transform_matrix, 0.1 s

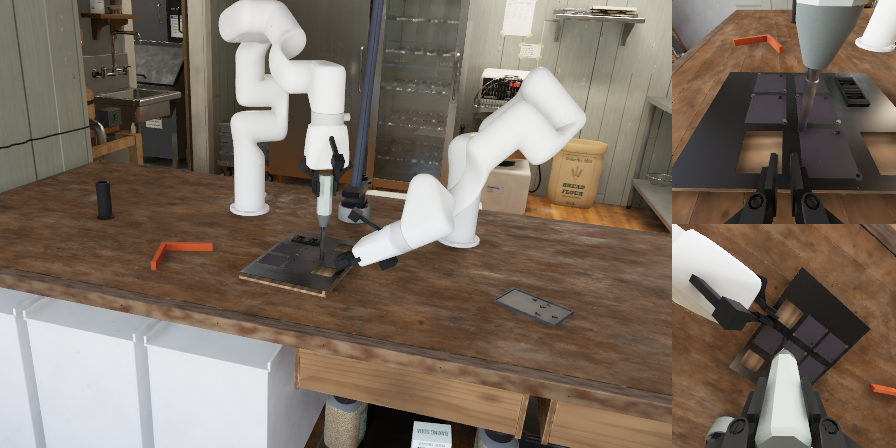R 392 13 216, -1 1 -100, 54 -84 -1, 34. L 420 81 42, -7 -84 -54, -100 8 1, 12. Camera 1652 373 604, -91 -24 -35, -27 96 5
right matrix: 0.841 0.540 -0.007 0.392 0.540 -0.841 0.010 0.013 -0.001 -0.012 -1.000 0.216; gripper: 0.034
left matrix: -0.038 -0.997 -0.068 0.420 -0.543 0.077 -0.836 0.081 0.839 0.005 -0.545 0.042; gripper: 0.012

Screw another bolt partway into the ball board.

right matrix: 0.841 0.540 -0.003 0.392 0.540 -0.841 0.012 0.013 0.004 -0.012 -1.000 0.218; gripper: 0.000
left matrix: -0.036 -0.997 -0.065 0.420 -0.547 0.074 -0.834 0.081 0.837 0.006 -0.548 0.039
